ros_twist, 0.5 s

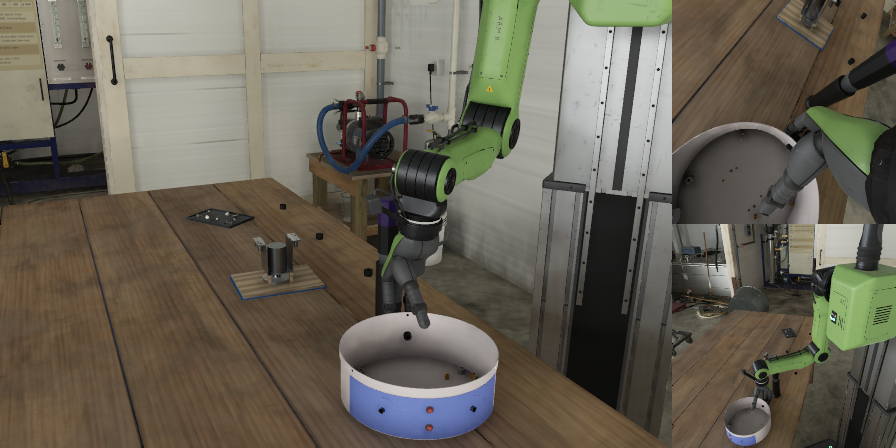R 376 -211 70, 38 36 -85, -57 -64 -52, 96, tips 15 -12 123, 21 106 124, 6 107 125, -14 106 121. Base. Camera 1186 139 508, -82 -48 -31, -50 87 -1

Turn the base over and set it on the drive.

twist: {linear: {x: -0.035, y: 0.030, z: 0.003}, angular: {x: 0.05, y: -0.03, z: -0.36}}
gripper: {position: 0.096}
thumb: {thumb_x: 0.000, thumb_y: 0.000, thumb_z: 0.000}
index: {index_x: 0.000, index_y: 0.000, index_z: 0.000}
middle: {middle_x: -0.001, middle_y: -0.002, middle_z: 0.001}
ring: {ring_x: 0.001, ring_y: 0.002, ring_z: 0.001}
cmd_vel: {linear: {x: 0.000, y: 0.000}, angular: {z: 0.000}}
